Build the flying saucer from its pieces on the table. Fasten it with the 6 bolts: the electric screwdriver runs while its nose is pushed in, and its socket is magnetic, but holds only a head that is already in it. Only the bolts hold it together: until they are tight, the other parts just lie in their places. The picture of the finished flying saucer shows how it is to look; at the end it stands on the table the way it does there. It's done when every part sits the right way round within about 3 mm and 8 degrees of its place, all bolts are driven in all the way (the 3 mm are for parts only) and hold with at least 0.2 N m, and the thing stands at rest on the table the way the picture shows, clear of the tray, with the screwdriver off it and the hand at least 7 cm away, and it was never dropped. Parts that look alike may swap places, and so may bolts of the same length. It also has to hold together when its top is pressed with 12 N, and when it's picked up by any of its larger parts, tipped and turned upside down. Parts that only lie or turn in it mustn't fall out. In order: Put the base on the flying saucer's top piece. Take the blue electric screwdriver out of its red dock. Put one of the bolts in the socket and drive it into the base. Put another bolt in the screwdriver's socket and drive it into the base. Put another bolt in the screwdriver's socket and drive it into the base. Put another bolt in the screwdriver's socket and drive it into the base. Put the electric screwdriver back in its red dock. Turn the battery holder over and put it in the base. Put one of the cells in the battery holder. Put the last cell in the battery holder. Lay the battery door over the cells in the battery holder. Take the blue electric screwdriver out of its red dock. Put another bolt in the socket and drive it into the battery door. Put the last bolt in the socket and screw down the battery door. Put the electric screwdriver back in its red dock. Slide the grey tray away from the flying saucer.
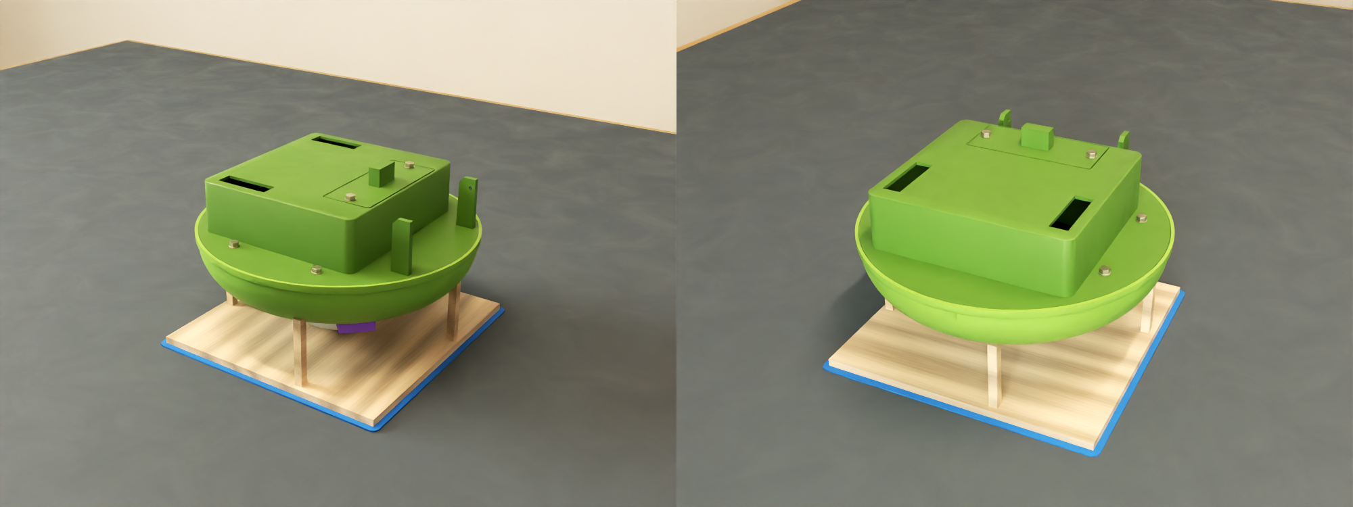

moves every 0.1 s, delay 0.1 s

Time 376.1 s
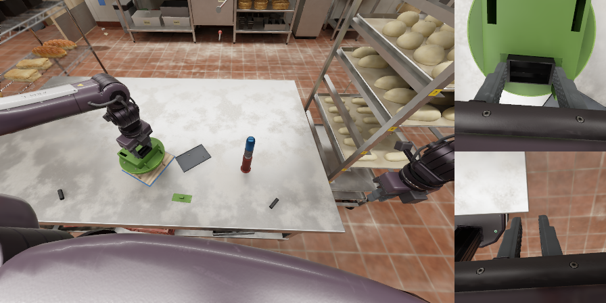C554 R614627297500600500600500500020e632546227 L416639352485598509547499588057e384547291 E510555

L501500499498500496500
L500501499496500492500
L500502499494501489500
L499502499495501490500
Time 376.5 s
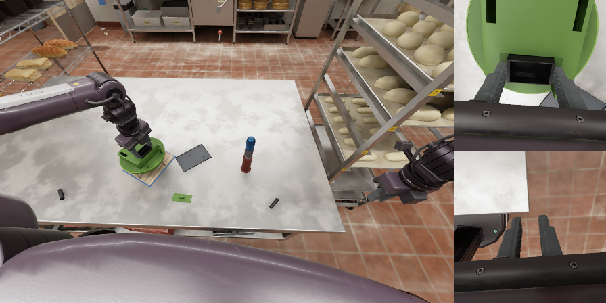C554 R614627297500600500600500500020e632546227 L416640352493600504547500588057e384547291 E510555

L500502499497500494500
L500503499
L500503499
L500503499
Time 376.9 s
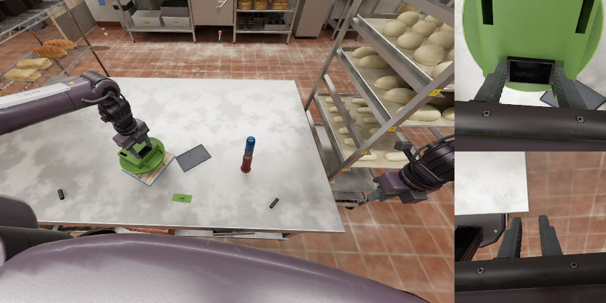C554 R614627297500600500600500500020e632546227 L415641353501600500547500588057e384548291 E510555

L500503499
L499502499
L499501499
hold
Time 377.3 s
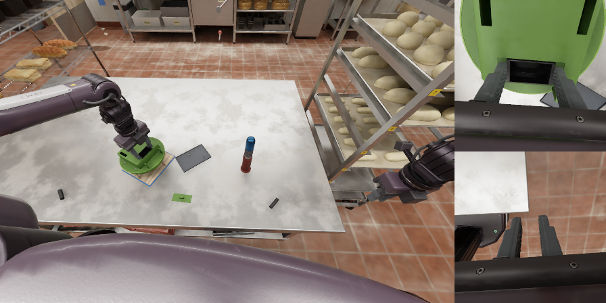C554 R614627297500600500600500500020e632546227 L415643353501600500547500588057e384548291 E510555

hold
hold
hold
hold
hold
hold
hold
hold
hold
L500499499
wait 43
L500500499500500500514
L500500499500500500503
L500498499
L500495499
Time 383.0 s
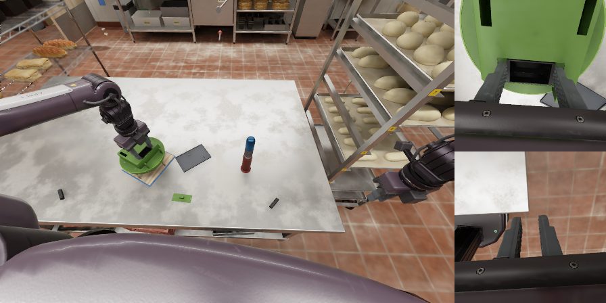C554 R614627297500600500600500500020e632546228 L415643353501600500547500588057e384548291 E510555

L498492498
L493487496500498500500
L486488492500494500500
L476491487499490501500
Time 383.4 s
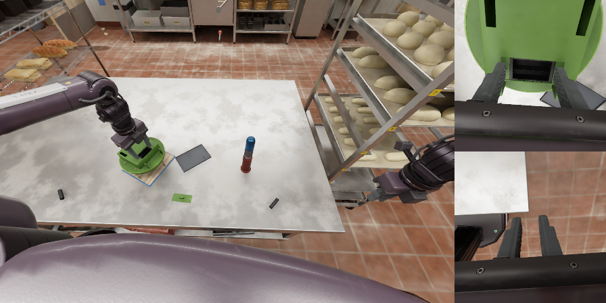C554 R614627297500600500600500500020e632546227 L413639352501600501545499589060e381548287 E510555

L466494484499487500500
L458498480500485500500
L455500478500484500500
L456500477500483500500
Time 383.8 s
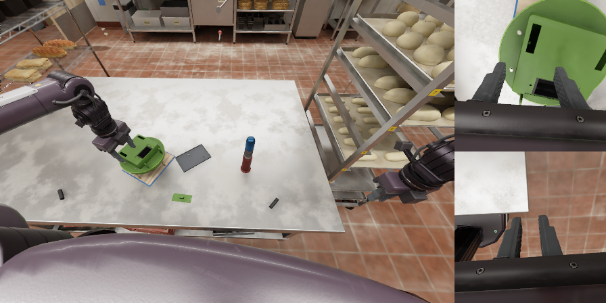C554 R614627297500600500600500500020e632546227 L400637346501600500529500596060e377549279 E510555

L456500478500483501500
L456500478500483501500
L457503478500483500505
L457507479500483500500
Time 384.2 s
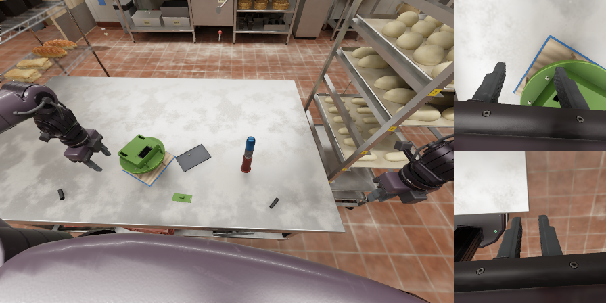C554 R614627297500600500600500500020e632546228 L380637336500600500503500600060e373550266 E510555

L458512479500483500500
L459516479500483501500
L459519480500483501500e499504493
Re500497502 L459519480500483500500
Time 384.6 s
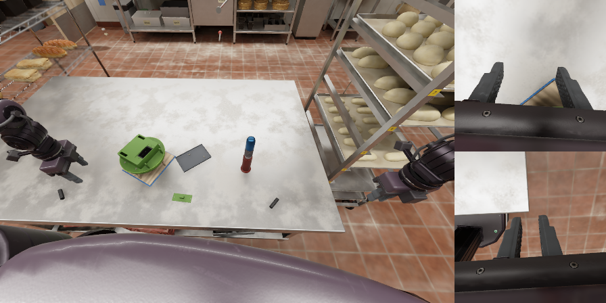C554 R614627297500600500600500500020e632545228 L362643327500600500476500597065e372551258 E510555

L459519480500483500500e500502501
Re500497502 L460520481500483501500
L462520481500483501503
L466517483500485501500
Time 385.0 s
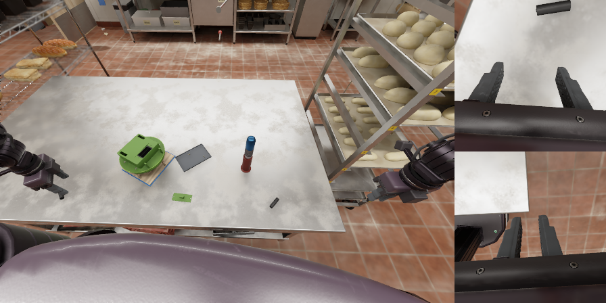C554 R614626297500600500600500500020e632545228 L343652319500600500451500587065e372551259 E510555

L474514485500489501500
L483508490501493500500
L491503494501495500494
L497500497
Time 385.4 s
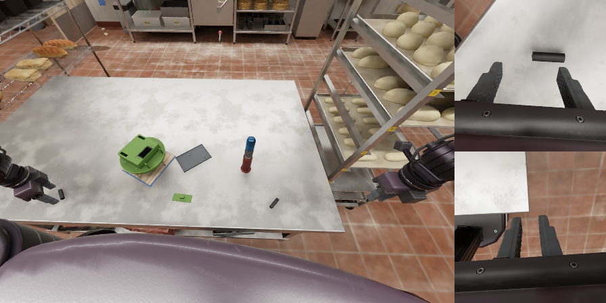C554 R614627297500600500600500500020e632545228 L331659313500600500437500577068e373552263 E510555

L500499499
L500499499500500500504
hold
hold
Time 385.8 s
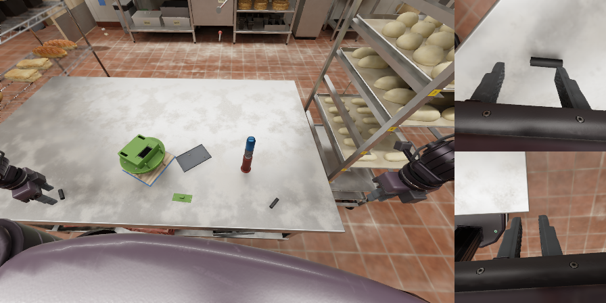C554 R614627297500600500600500500020e632545228 L330659312500600500435500576062e373552263 E510555

hold
hold
hold
hold
hold
hold
hold
hold
hold
hold
L501499499
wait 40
L500500501500500501496
L499503504
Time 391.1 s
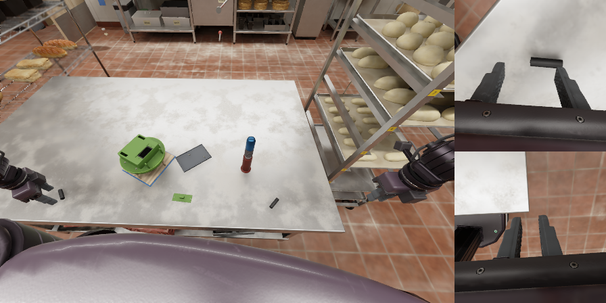C554 R614627297500600500600500500020e632545228 L330659312500600500435500576062e373552263 E510555

L497508507500501500500
L495513510500501500506
L495515511
L497514507
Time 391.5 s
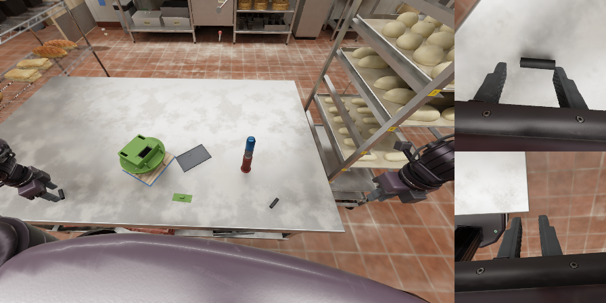C554 R614627297500600500600500500020e632545228 L328664317499600500436500577058e374554270 E510555

L499510503
L500506500
L500503499
hold
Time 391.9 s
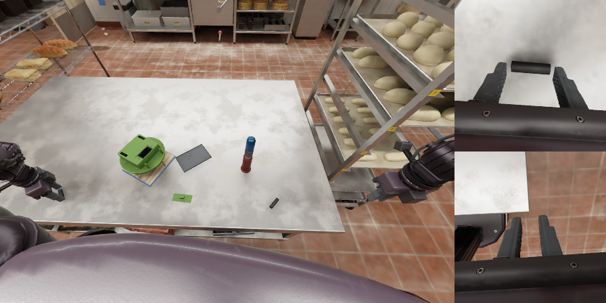C554 R614627297500600500600500500020e632545228 L328668318499600500436500576058e376557276 E510555

hold
L501499499500500500460
L501499499500500500460
L501498499500500500460
hold
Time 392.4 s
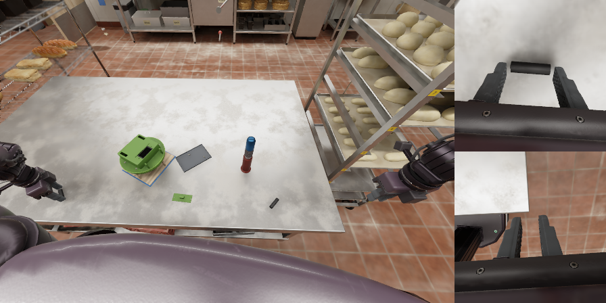C554 R614627297500600500600500500020e632545228 L328669318499600500436500577053e377557276 E510555

L500499499500500500460
L500499499500500500490
L501499499500500500490
L501499499500500500490
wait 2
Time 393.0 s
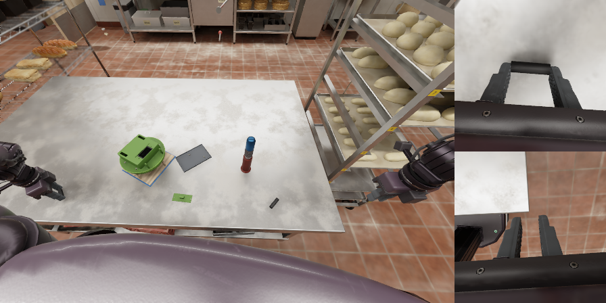C554 R614627297500600500600500500020e632545228 L327669318499600499436500577047e377557276 E510555

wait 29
L501496499
L503492500500501500500
L508486503500503500500
L515480505500506500500
L524475508499510501500
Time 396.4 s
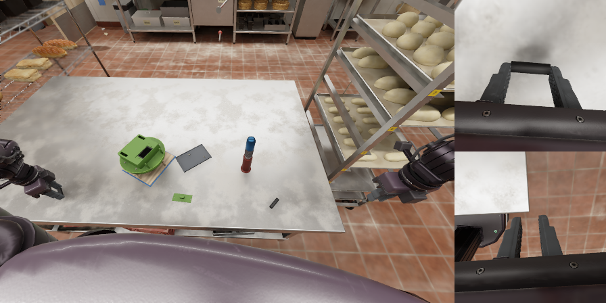C554 R614627297500600500600500500020e632545228 L329666319499600499437500578047e376555274 E510555

L532473511499513501500
L536472513499515500500
L538472514498516500500
L539472515498516500500
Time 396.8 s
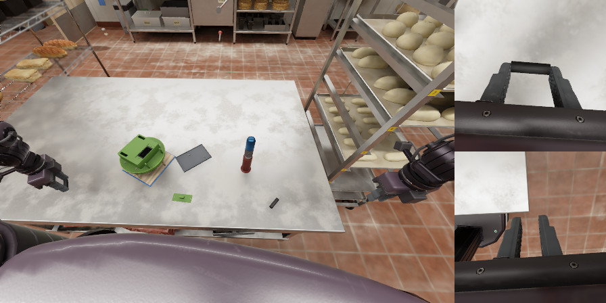C554 R614627297500600500600500500020e632545228 L342654324498600499453500588047e373552266 E510555

L539472514498516500500
L539472513498516499500
L536474513498515499500
L527482509499511500500
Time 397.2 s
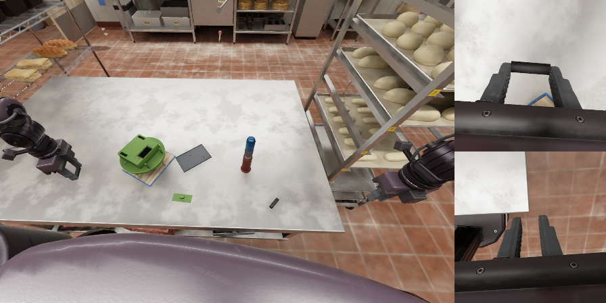C554 R614627297500600500600500500020e632545228 L359642331497600496476503597047e373551265 E510555

L518490506499507500500
L514494505499505499500
L514494505499505499500
L514493504500505500500
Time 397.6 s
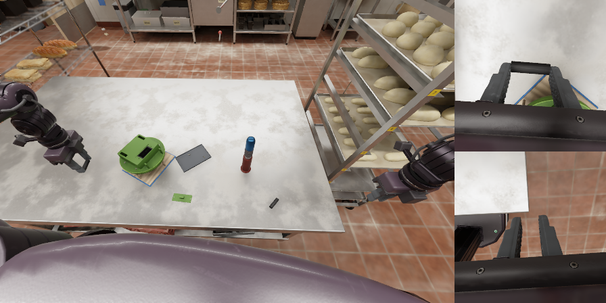C554 R614627297500600500600500500020e632545228 L368637334497600495489505599047e373550268 E510555

L516493505500506500500
L527493509499510500500e505493515
Re500499502 L539493515498514500500
L544496517498516500500e511490528
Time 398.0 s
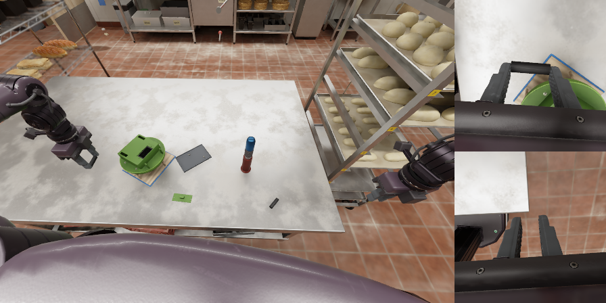C554 R614627297500600500600500500020e632545228 L376635338497600494501506600047e374550271 E510555

Re500501501 L544498517498516499500
L544498517499516499500e515489531
Re500502501 L544499516498516499500
L543500516498515499500e521489532
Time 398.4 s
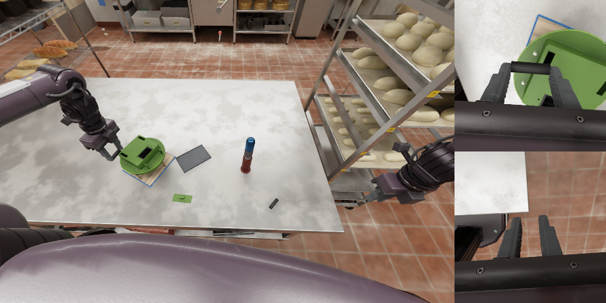C554 R614629297500600500600500500020e632546228 L395635345495600492525509596047e379547283 E510555

L539502514498513499500
L530501512500510499500
L520507506499507499500
L510506503500504499500
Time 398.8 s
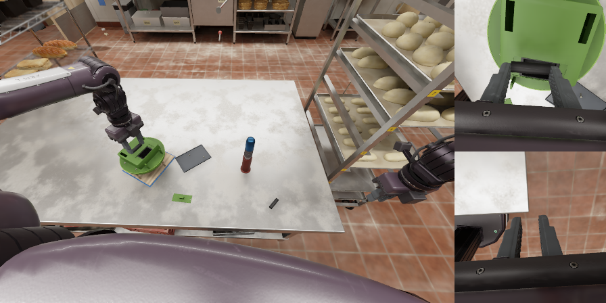C554 R613628297500600500600500500020e631546227 L412634352495599490544511589047e387543295 E510555

L503505500
hold
hold
hold
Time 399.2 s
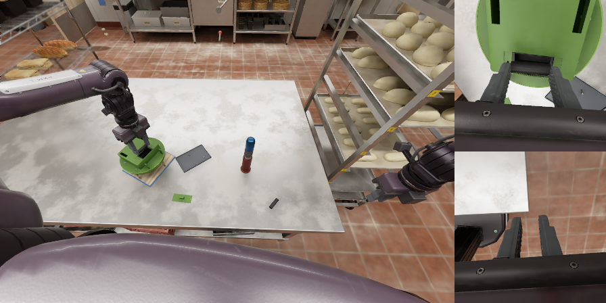C554 R614627297500600500600500500020e632546227 L415637353495599490547511588047e389543297 E510555

hold
hold
hold
hold
hold
hold
L500500499
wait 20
L500501499
L499504499
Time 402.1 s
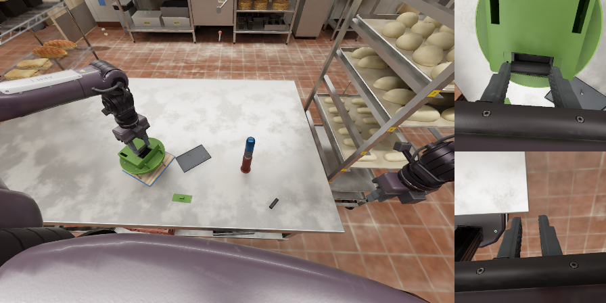C554 R614627297500600500600500500020e632546227 L415637353495599490547511588047e389544297 E510555

L499505499
L499505499
L500504498
L500504498
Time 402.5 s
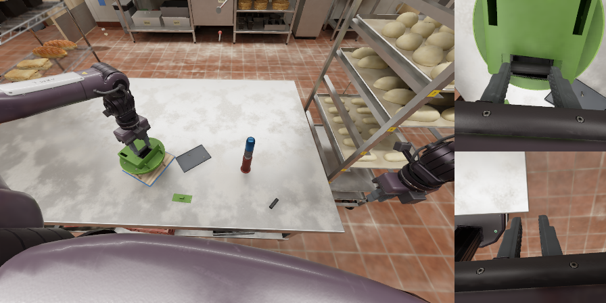C554 R614627297500600500600500500020e632546227 L415639353495599490547511588047e389544298 E510555

L499503499
L499503499
L501502500
L501500501
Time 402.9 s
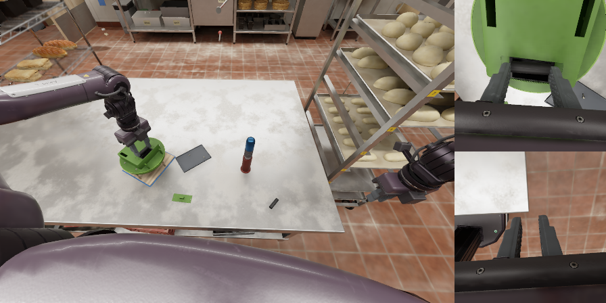C554 R614627297500600500600500500020e632546227 L415641353495599490547511588047e389545298 E510555

L501499502
L501499501501500499500
L501500500503500498500
L501501500505500498500
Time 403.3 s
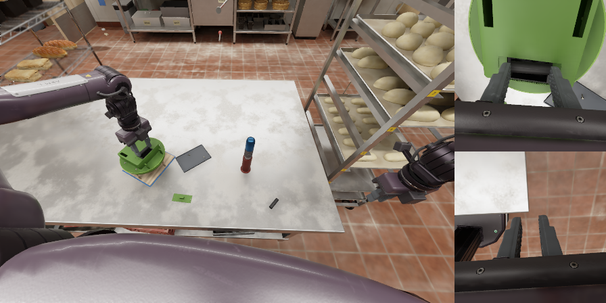C554 R614627297500600500600500500020e632546227 L415641354495599491547510588047e390545298 E510555

L500501500506500497500
L500502500506500497500
L500503500504500498500
L501503500502500499500
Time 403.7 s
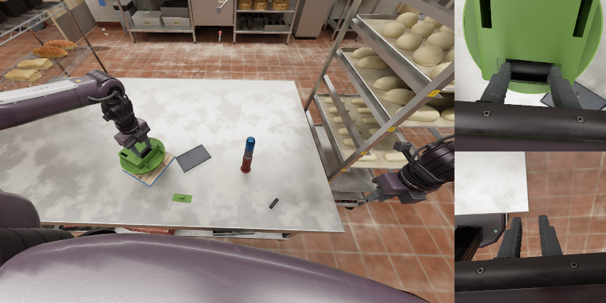C554 R614627297500600500600500500020e632546228 L415642354499600499547501588047e385546293 E510555

L501503500
L500503500
hold
hold
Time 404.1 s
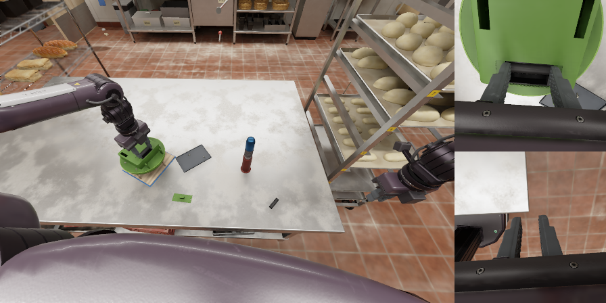C554 R614627297500600500600500500020e632546228 L415643354500600500547500588047e385547293 E510555

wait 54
L500501499500500500515
L500501499500500500503
hold
L500499499
L501496500
L505492498
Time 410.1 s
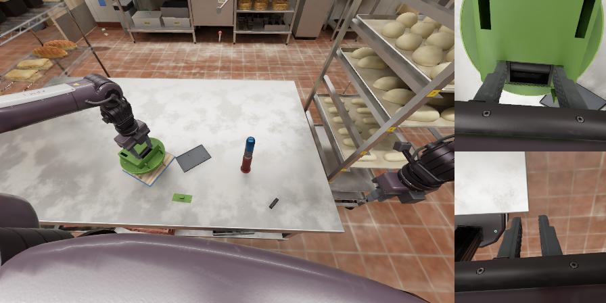C554 R614627297500600500600500500020e632546228 L415643354500600500547500588053e385547293 E510555

L511490494500501500512
L521493489
L532497485500502500500e505496507
L540502483500503500500
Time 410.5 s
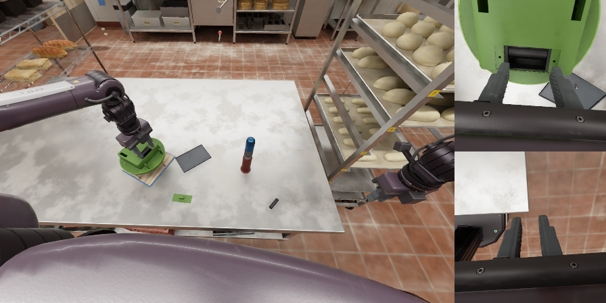C554 R614627297500600500600500500020e632546227 L420640352500600500548500588050e385546292 E510555

L545507482500503500500
L547509481500503500500
L547508481500503500500e519500521
L547507481500503500500
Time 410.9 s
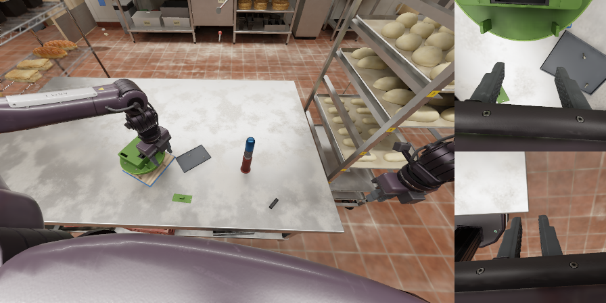C554 R614628297500600500600500500020e632546228 L439643344500600500552500585062e389546298 E510555

L547506480500503499500
L547507480500503499500
L546508480500503500500
L546508480500503500500e536504524
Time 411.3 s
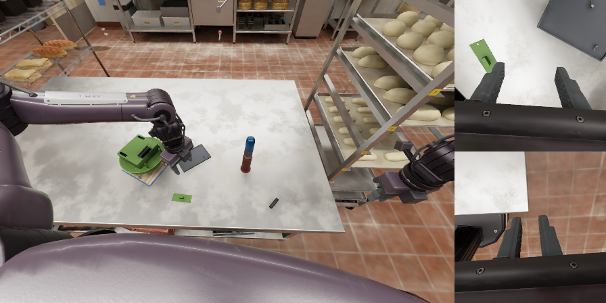C554 R613627297500600500600500500020e631546227 L460645336500600501556500583062e399546308 E510555

Re500496503 L548507481500503500500
L548506481500503500500
L547507482500503499500
L546508481500503499500
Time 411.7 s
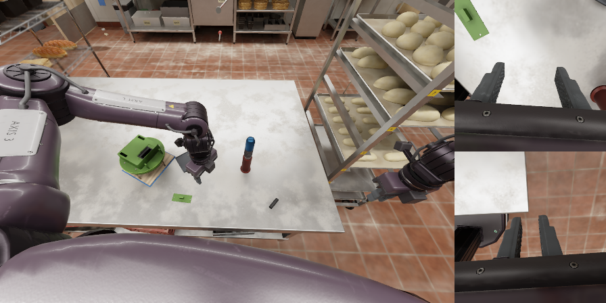C554 R613627297500600500600500500020e631546227 L482649328499600501560500580062e416549318 E510555

L545508481500503499500
L546508480500503500500
L546507480500503500500
L547507480501503499500
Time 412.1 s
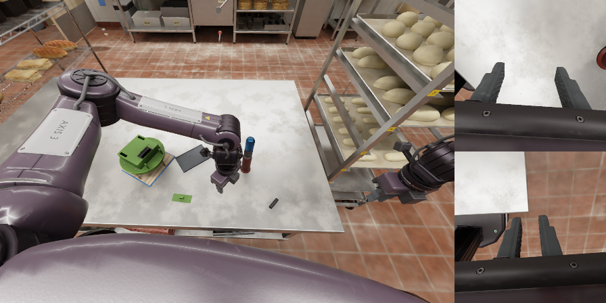C554 R613627297500600500600500500020e631546227 L502653319499600500563500577062e436554323 E510555

L547507480501503499500e550509498
L546507481500503500500
L545507482500503500500
L542506482500503500500
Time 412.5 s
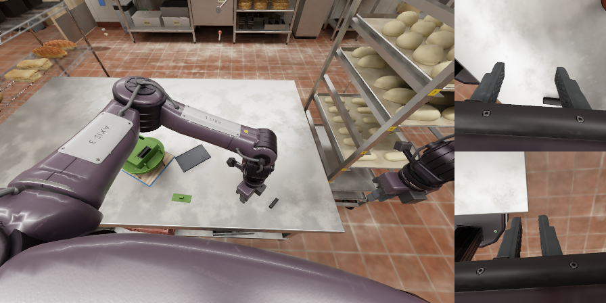C554 R613627297500600500600500500020e631546228 L523656311499600501567500574062e458558322 E510555

L538505484500503499500
L528504488
L517502493
L507501496
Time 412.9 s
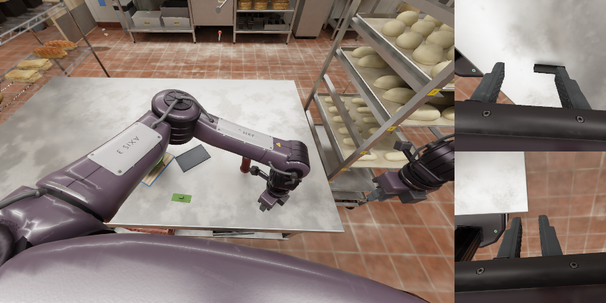C554 R613627297500600500600500500020e631546228 L540659305500600501570500572062e473562317 E510555

hold
hold
hold
hold
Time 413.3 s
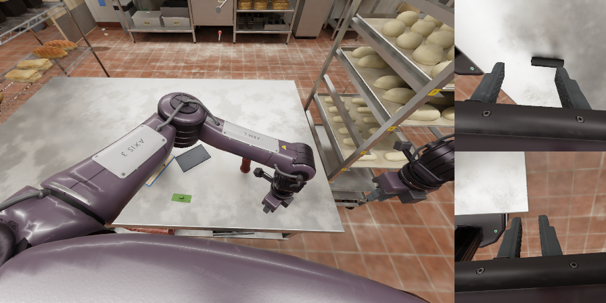C554 R613627297500600500600500500020e631545228 L542659304500600501570500572062e476562316 E510555

hold
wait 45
L499499499500502500500
L500499500500506500500
L500500500500512500500
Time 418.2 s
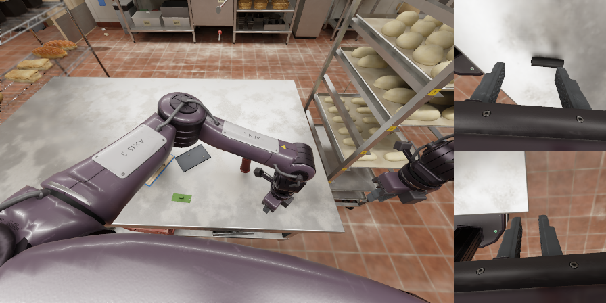C554 R613627297500600500600500500020e631546228 L542659304500600501570500571062e476562316 E510555

L500500500500520500500e507491498
L501500500500528500500
L501499501501535500500
L501500501500540500500
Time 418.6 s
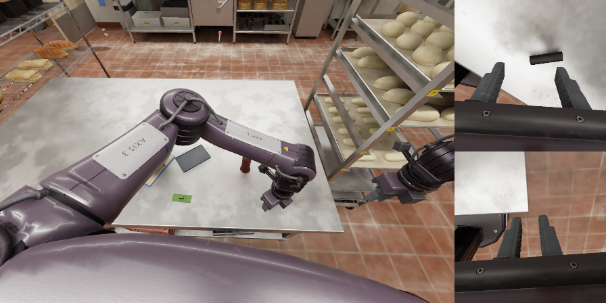C554 R613628297500600500600500500020e631546228 L543660304500600500588500547062e478560316 E510555

L501500501500541500500
L502500501500541499500
L502500500500541499500
L501500501500541500500e506496497
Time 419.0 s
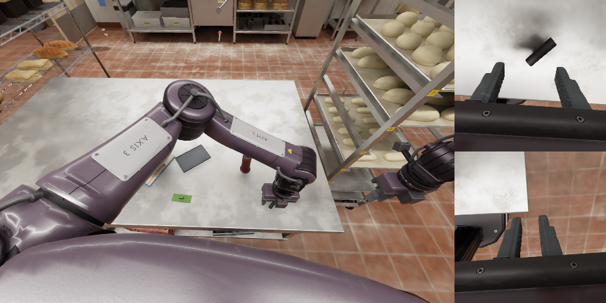C554 R613628297500600500600500500020e631546228 L544661305500600500599500487062e481554315 E510555

L501500501500540500500e502504499
Re500499502 L502500500500540500500e502505499
L501500501500541500500e503503498
L501500501500541500500e502503498
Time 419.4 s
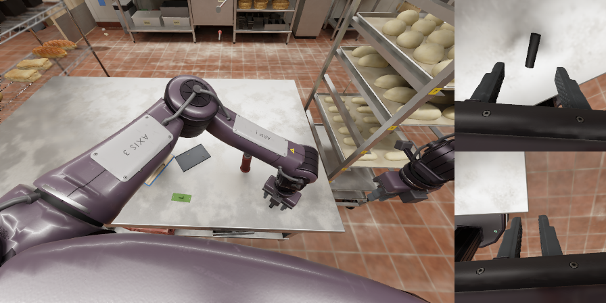C554 R613626297500600500600500500020e631545228 L545660306500600500573500432062e482553314 E510555

L501501500500541500500e502503498
Re500499502 L502500500500541499500e502503498
L502500501500541499500e502504499
L501500502500541500500e504501498
